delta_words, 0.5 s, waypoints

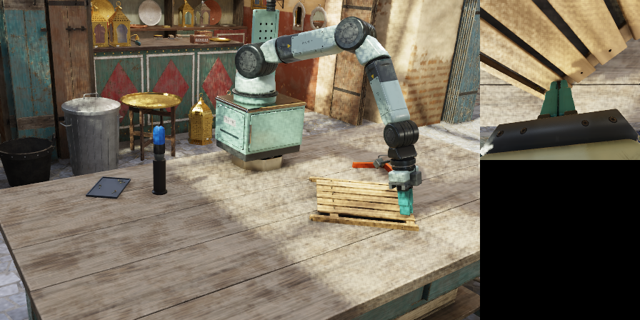R 510 610 1299, 17 97 -17, 69 0 72, 6. Camera 645, 2 35 94, 100 -4 0

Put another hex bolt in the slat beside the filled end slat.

R right 0 tipaway 0 open 18
